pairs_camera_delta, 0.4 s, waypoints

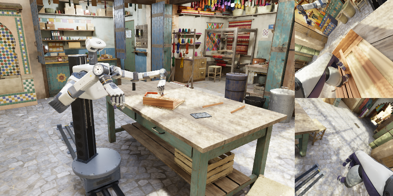R -158 52 1096, 1 96 28, 78 17 -60, 21, tips 15 22 125, 15 72 125, 7 43 75, -10 40 66, -21 39 59. L 144 -39 1986, 23 96 14, 50 -24 83, 5, tips 15 -33 124, 16 -62 125, 7 -45 64, -10 -43 57, -22 -42 52. Base. Camera 609, -1 -96 -28

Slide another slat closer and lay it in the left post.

R: position x=+0 y=+0 z=+0 rotation rx=+0.1 ry=+0.0 rz=-0.1 grip=-1 thumb thumb_x=+0 thumb_y=+0 thumb_z=+0 index index_x=+0 index_y=+0 index_z=+0 middle middle_x=+0 middle_y=+0 middle_z=+0 ring ring_x=+0 ring_y=+0 ring_z=+0 little little_x=+0 little_y=+0 little_z=+0 | L: position x=+0 y=+38 z=+11 rotation rx=+0.0 ry=-0.2 rz=+0.0 grip=-5 thumb thumb_x=+1 thumb_y=-6 thumb_z=-2 index index_x=+1 index_y=+6 index_z=-2 middle middle_x=+0 middle_y=+0 middle_z=+0 ring ring_x=+0 ring_y=+0 ring_z=+0 little little_x=+0 little_y=+0 little_z=+0 | base forward=+0 left=+0 turn_left=+0.0
